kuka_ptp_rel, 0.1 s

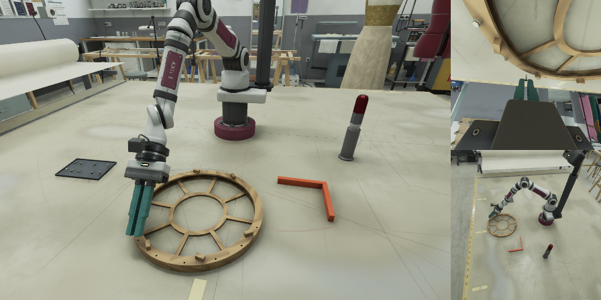R joints 14 54 93 136 18 24, 598 -105 54, 72 0 -70, 0 100 -1, 6. Camera 882 136 418, -85 -17 -49, -19 98 -1

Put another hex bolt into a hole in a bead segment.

PTP_REL {A1 0.04, A2 0.23, A3 -0.07, A4 0.04, A5 0.21, A6 0.22}
GRIP(0.0)
